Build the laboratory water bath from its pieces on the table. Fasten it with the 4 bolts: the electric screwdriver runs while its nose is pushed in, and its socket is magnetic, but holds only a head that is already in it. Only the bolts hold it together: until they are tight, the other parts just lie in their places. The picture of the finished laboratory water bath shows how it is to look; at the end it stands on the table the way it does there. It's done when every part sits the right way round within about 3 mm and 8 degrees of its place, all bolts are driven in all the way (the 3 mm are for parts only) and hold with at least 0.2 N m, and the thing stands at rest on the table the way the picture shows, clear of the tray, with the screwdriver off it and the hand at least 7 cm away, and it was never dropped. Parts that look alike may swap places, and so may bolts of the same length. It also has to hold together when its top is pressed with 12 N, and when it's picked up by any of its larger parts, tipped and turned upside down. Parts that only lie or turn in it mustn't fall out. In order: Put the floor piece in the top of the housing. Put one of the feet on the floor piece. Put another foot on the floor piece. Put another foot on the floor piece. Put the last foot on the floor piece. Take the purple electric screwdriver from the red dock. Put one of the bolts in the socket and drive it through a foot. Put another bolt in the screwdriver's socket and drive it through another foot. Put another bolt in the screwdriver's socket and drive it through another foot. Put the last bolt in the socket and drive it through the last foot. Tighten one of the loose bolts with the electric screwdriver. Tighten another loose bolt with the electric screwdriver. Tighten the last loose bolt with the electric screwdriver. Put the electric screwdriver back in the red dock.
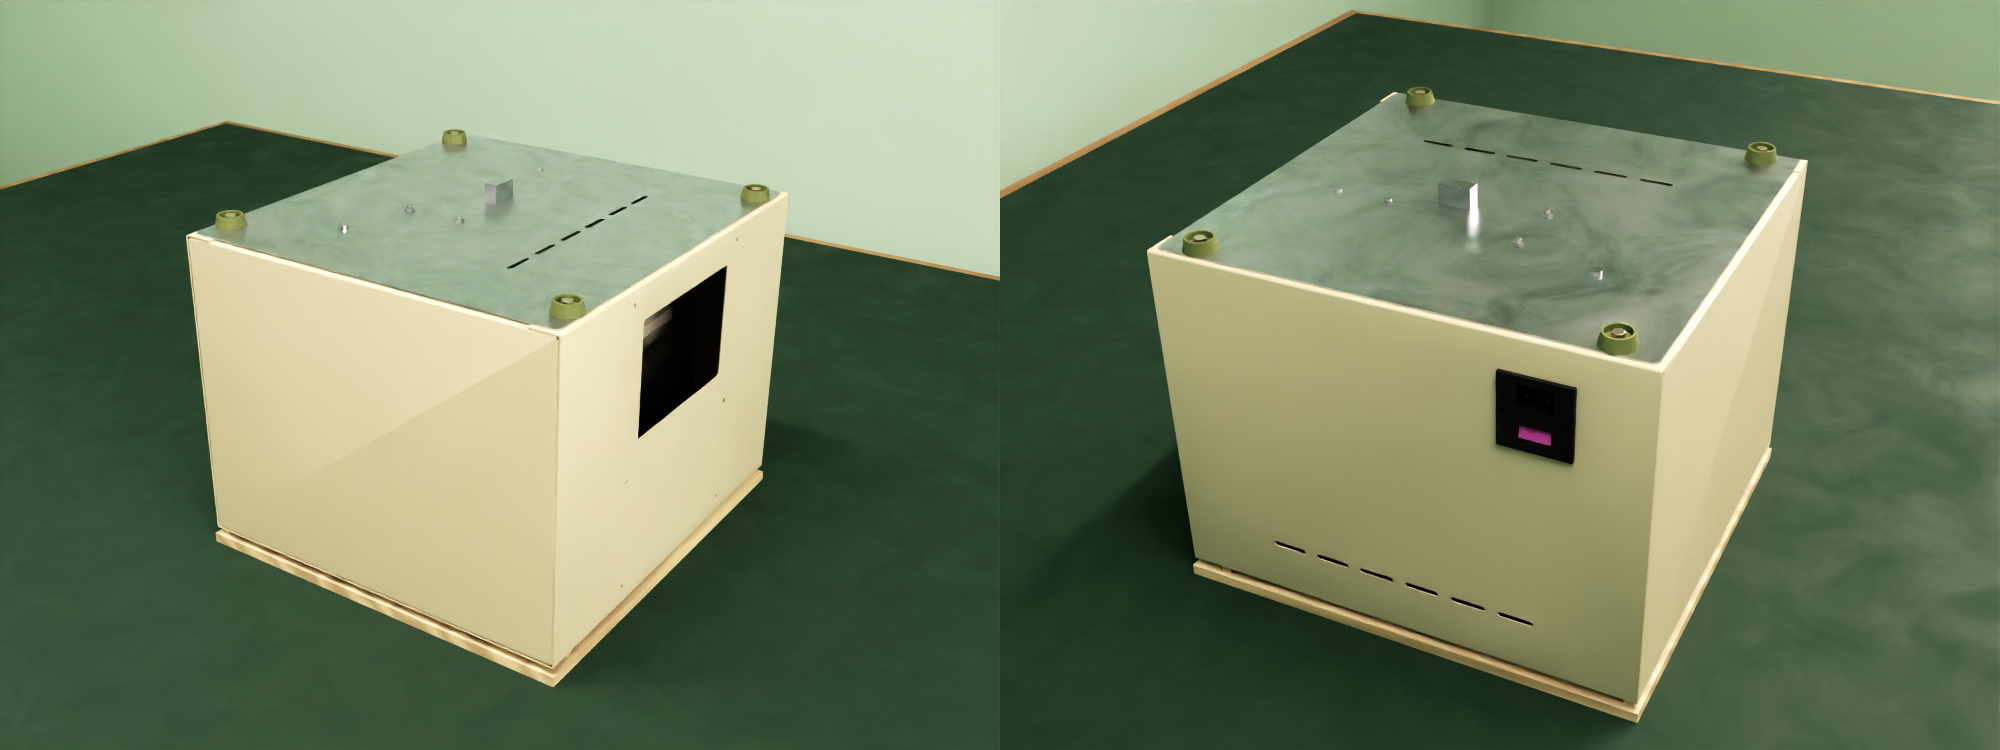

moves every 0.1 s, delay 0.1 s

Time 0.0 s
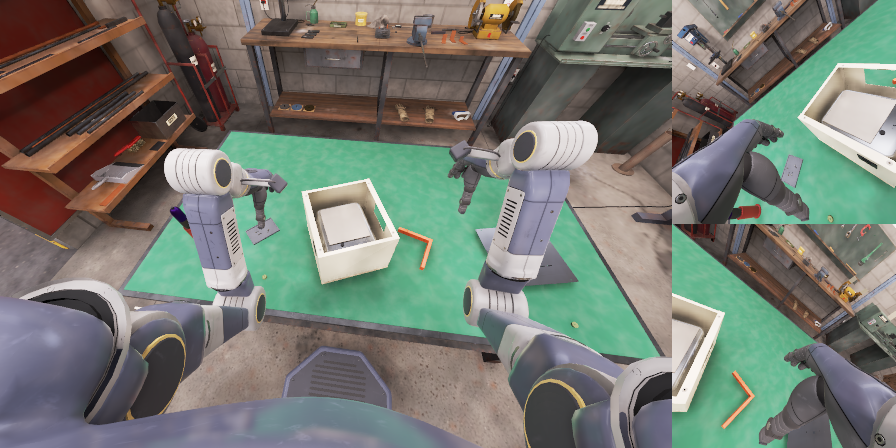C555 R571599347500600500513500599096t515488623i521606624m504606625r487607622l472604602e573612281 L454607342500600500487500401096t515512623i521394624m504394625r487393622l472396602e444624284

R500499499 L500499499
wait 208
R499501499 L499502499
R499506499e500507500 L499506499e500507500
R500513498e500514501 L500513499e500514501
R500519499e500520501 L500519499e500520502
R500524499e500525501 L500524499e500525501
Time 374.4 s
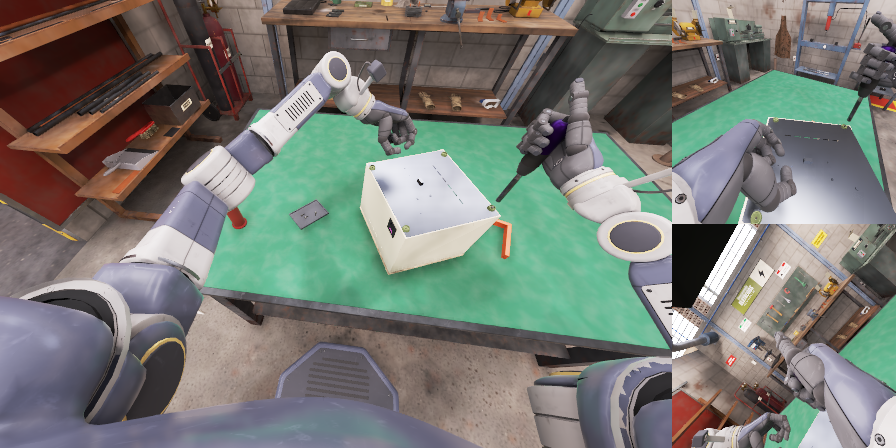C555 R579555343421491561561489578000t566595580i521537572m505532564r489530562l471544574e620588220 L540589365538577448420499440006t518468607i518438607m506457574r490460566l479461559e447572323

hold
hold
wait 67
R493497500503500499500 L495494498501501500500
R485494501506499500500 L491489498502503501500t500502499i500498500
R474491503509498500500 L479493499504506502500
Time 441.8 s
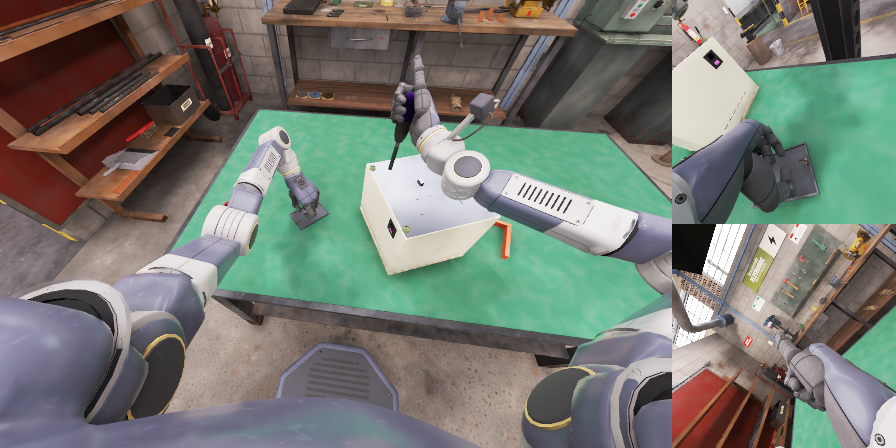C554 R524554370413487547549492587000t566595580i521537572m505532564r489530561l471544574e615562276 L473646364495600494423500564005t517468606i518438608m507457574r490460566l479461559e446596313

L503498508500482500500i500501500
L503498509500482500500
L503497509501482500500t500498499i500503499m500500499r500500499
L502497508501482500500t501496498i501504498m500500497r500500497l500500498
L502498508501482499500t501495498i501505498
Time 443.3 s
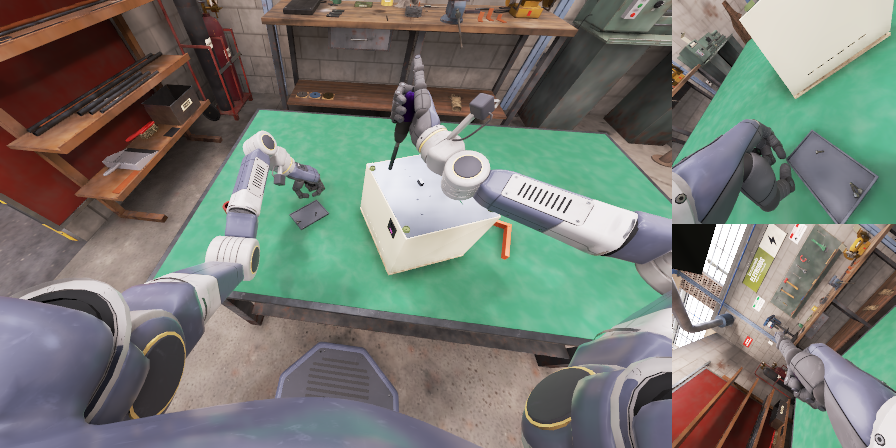C554 R524554370413487547549492587000t566595580i521537572m505532564r489530561l471544574e616562276 L479643380501600495406500467001t518465607i518442608m507457574r490460566l479461560e445609303

L501498505501482500500t500499500
L502499503501482500500t500499499i500503499l500500499
L502500501500482501500t500497498i501505498m500500497r500500497l500500497
L502500499500482501500t500496497i501505497l501500497
L502500497501483500500t500500501i500499501m500500501r500500501l500500501
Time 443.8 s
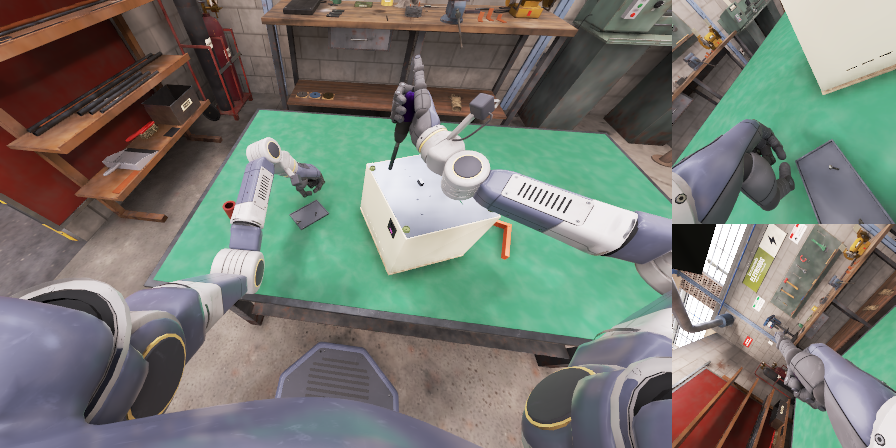C554 R524554370413487547549492587000t566595580i521537572m505532564r489530561l471544574e616562276 L480643383502600496423500437000t518463606i519444607m507457573r490460565l479461559e447614298

L502501496501483500500r500500502l500500502
L502501495501482501500i499497502
L501501494500482501500
L501501493500482501500
L501502492500482501500
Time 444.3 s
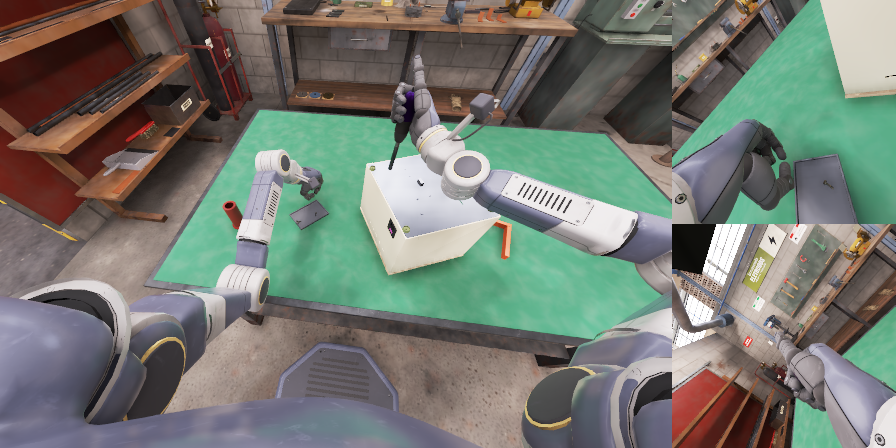C554 R524554370413487547549492587000t566595580i521537572m505532564r489530561l471544574e615562276 L481643381502600498448500414000t518463607i518443608m507457574r490460566l479461559e450619290

L501502491500482501500t500499500
L501502490501482500500
L500503489501482500500
L500503489500482501500
L500502489500482501500i500501500
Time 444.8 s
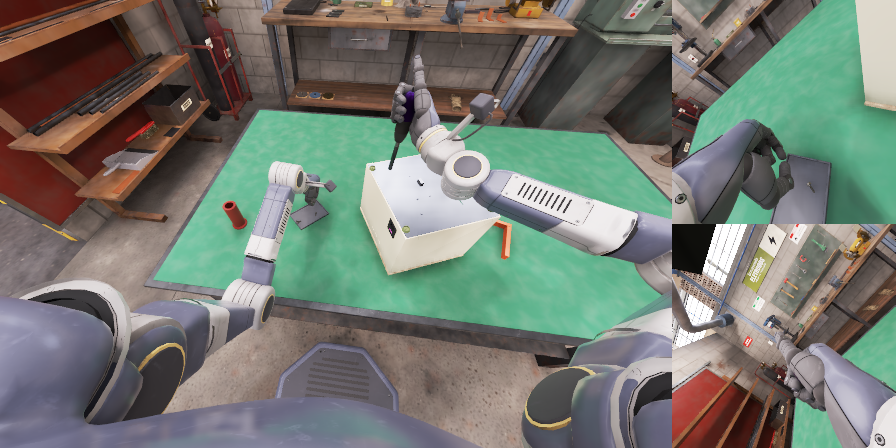C554 R524554370413487547549492587000t566595580i521537572m505532564r489530561l471544574e615562276 L482645377502600500480500402000t518462607i518443608m507457574r490460566l479461559e452624283

L500503489500482501500
L500503489500482501500
L501503490500482501500
L501504491500483500500
L501505491499485500500
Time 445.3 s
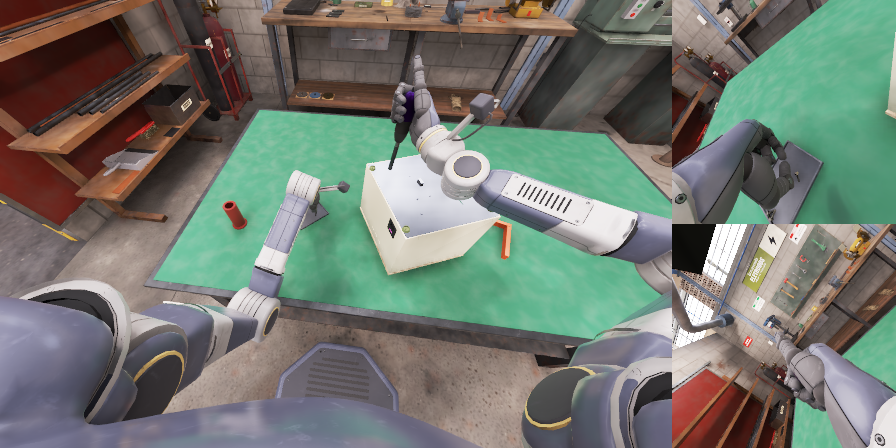C554 R524554370413487547549492587000t566595580i521537572m505532564r489530561l471544574e615562276 L482647371500600500515500401000t518462607i519444608m507457574r490460566l479461559e455625279

L500505492499487501500t500497500i501504500
L500504494500490501500t500495500i501505500
L500504496500494500500
L500503497500497500500t500498498i500503498
Lt501495496i501506496m500500497r500500498l500500498
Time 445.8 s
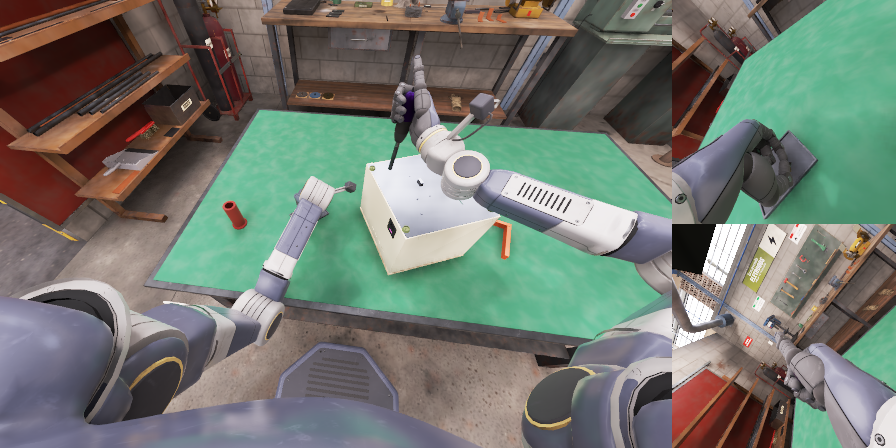C554 R524554370413487547549492587000t566595580i521537572m505532564r489530561l471544574e615562276 L482650368500600500536500407000t518459607i519447609m507457574r490460566l479461559e457626278

Lt501494496i501507496r500500497l501500497
Lm500500497
Lm500500497r500500497l501499497
Lm500500497r500500497
L499500500m500500497l500500498
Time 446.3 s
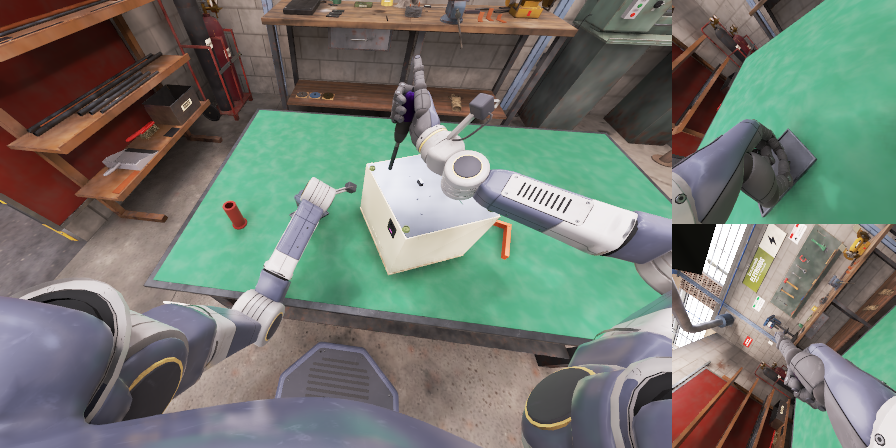C554 R524554370413487547549492587000t566595580i521537572m505532564r489530561l471544574e615562276 L482650368500600500537500407000t518459606i519448608m507457570r490460562l479461556e457626277

L499502500m500500497r500500497l500500498
L499504500m500500497l500500498
L499505500m500500497r500499497l500500498
L499505500m500500497l500499498
L499505499m500499498
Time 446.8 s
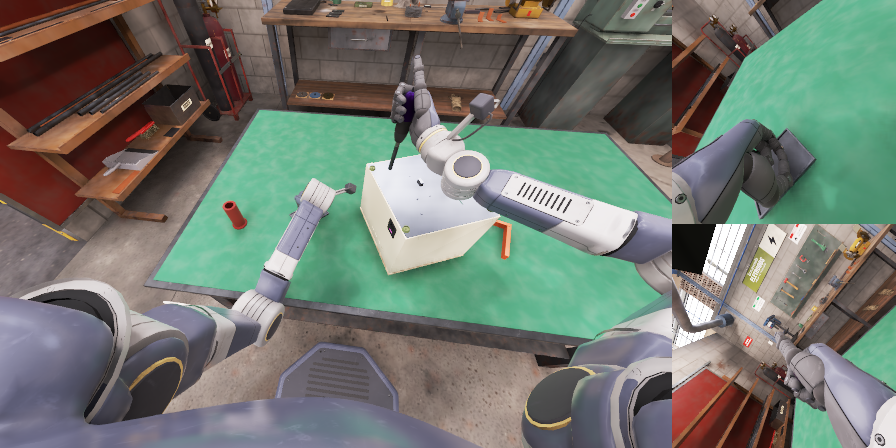C554 R524554370413487547549492587000t566595580i521537572m505532564r489530561l471544574e615562276 L482652368500600500537500407000t518459606i519448608m507457566r490460558l479460553e457626277

L499499499t501496498i501504497r499498499
Lt501496498i501504497m500499501r499499500l500500501
L500499499t501495498i501505497
Lm499500500r500499500l500499500
Li501506497r500499499
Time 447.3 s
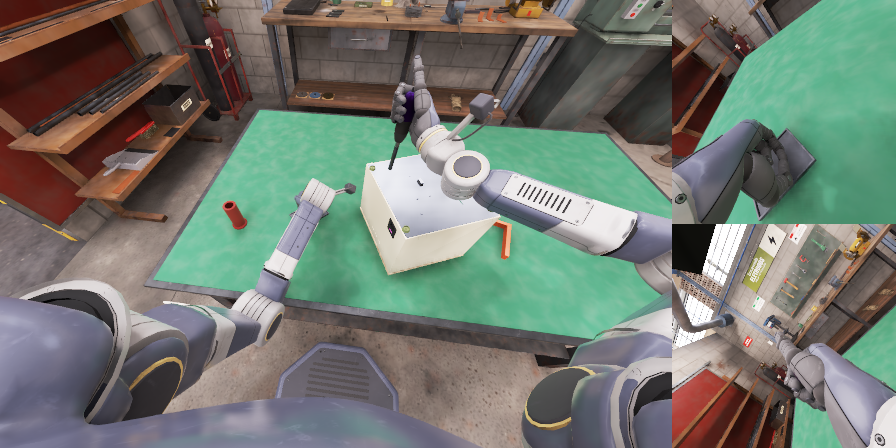C554 R524554370413487547549492587000t566595580i521537572m505532564r489530561l471544574e615562276 L482652369500600500537500407000t518458606i519448608m507455564r490458557l479459552e457626277

Lm500500499l500499499
Lm500499499
hold
hold
L499500499
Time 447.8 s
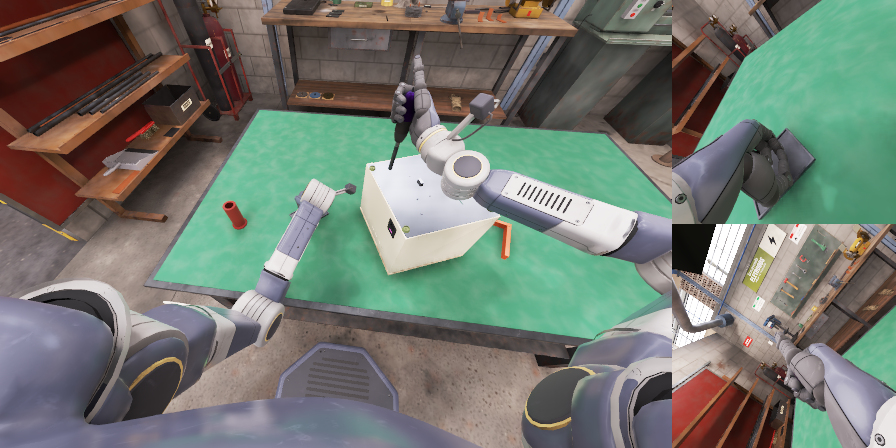C554 R524554370413487547549492587000t566595580i521537572m505532564r489530561l471544574e615562276 L482652368500600500537500407000t518458606i519448608m506455563r490457556l478458551e457626277

hold
L499501500
L498502500
L498502500
L498501500
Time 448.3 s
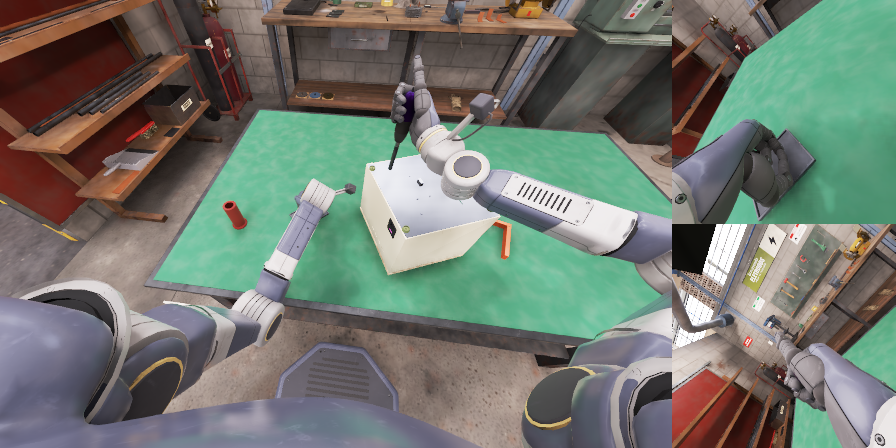C554 R524554370413487547549492587000t566595580i521537572m505532564r489530561l471544574e615562276 L482652369500600500537500407000t518458606i519448608m506455563r490457556l478458551e457626277

hold
L498502500
hold
hold
L499501498
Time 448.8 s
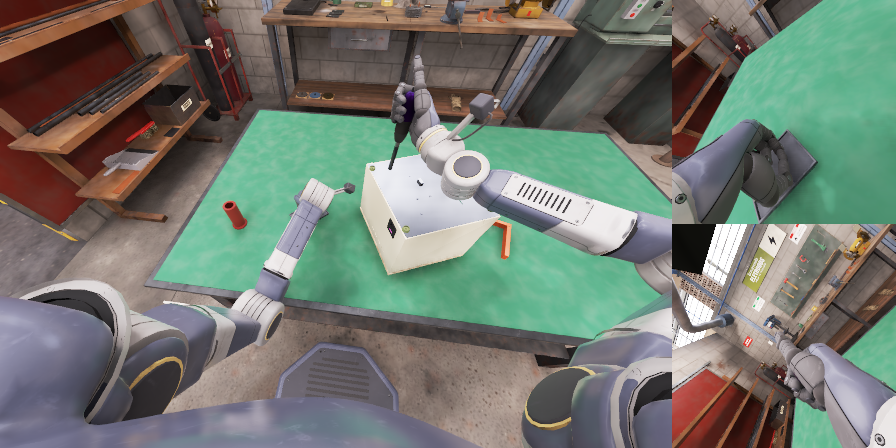C554 R524554370413487547549492587000t566595580i521537572m505532564r489530561l471544574e615562276 L482652369500600500537500407000t518458606i519448608m506455563r490457556l478458551e457626278

hold
hold
hold
hold
hold
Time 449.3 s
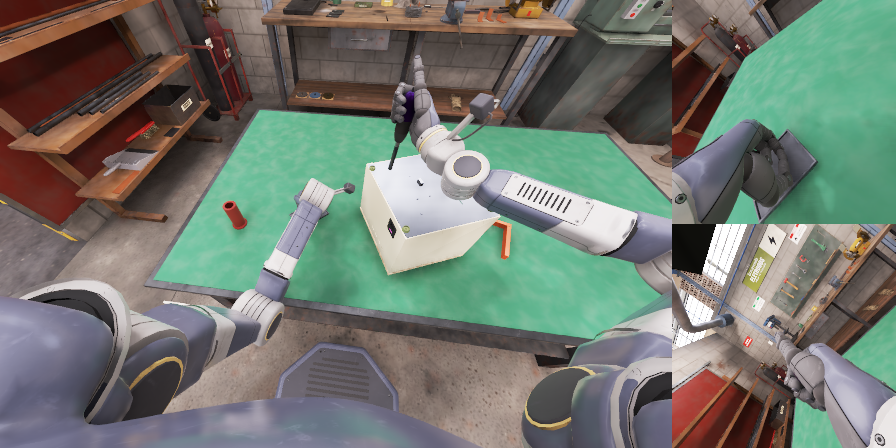C554 R524554370413487547549492587000t566595580i521537572m505532564r489530561l471544574e615562276 L482652369500600500537500407000t518458606i519448608m506455563r490457556l478458551e457626278

L499499499
L499496499
L500491499t501496498i501504497m500501500
L500486499t500501499i500498498m500500502r500500503l500501501
L500487498t500508500i499492499m500501506r500503505l501501504
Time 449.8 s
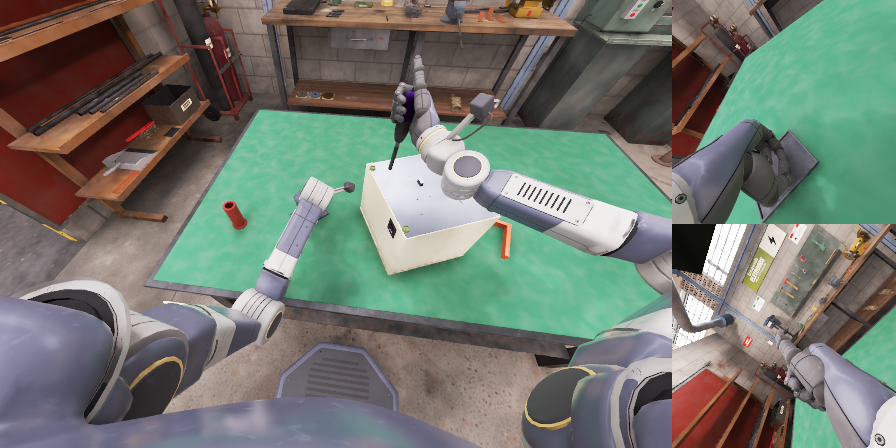C554 R524554370413487547549492587000t566595580i521537572m505532564r489530561l471544574e615562276 L482650369500600500537500407000t518458606i519448608m506455563r490457556l478458551e457625278

Lt500510502i499490500m500501507r500502505l501502505
Lt500508501l500501504
L499499500r500500502
Lm500500502r500500502l500500502
Lm500500504r500500502
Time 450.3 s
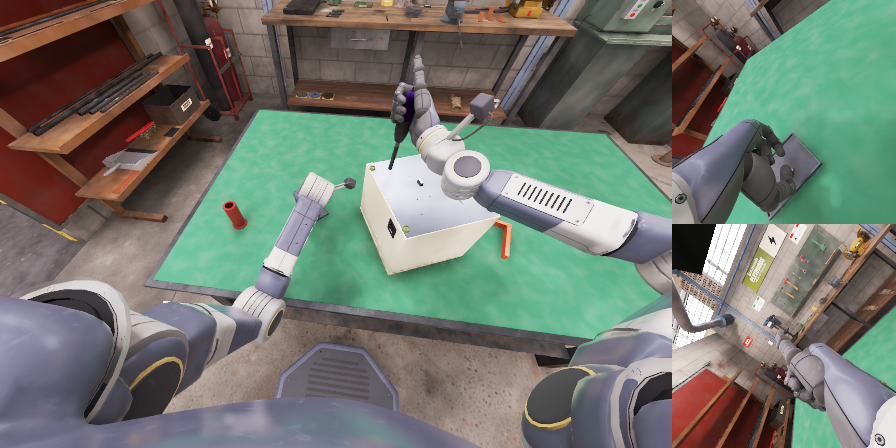C554 R524554370413487547549492587000t566595580i521537572m505532564r489530561l471544574e615562276 L482647369500600500537500407006t518468606i518438608m506456570r490459562l478460556e458625279

Lm500500502r500500502l500500502
Lm500500502r500500502l500500501
Lr500500502
Ll501501501
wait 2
L496498499500498500500
L490496500500495499500
